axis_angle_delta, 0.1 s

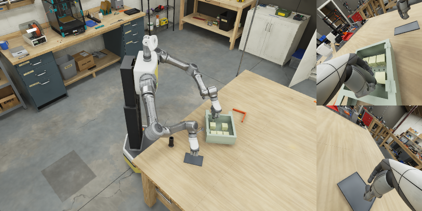R 468 -533 83, 0 0 -100, 17 -98 0, 0, tips 18 39 122, 19 63 124, 7 47 80, -11 44 71. L 647 -153 135, -2 7 -100, -51 86 8, 21, tips 16 -32 133, 27 -67 134, 7 -70 134, -11 -46 60. Base. Camera 288 -1589 1554, -7 73 -68, 100 8 -1

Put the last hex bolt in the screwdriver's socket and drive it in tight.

right position: 0.0 0.0 0.0; thumb: 0.0 0.0 0.0; index: 0.0 0.0 0.0; middle: 0.0 0.0 0.0; ring: 0.0 0.0 0.0
left position: 0.2 -0.1 0.1; gripper: 0.6; thumb: -0.4 -3.3 -1.4; index: -0.2 1.1 -0.3; middle: -0.1 2.0 -1.1; ring: 0.0 0.1 0.0
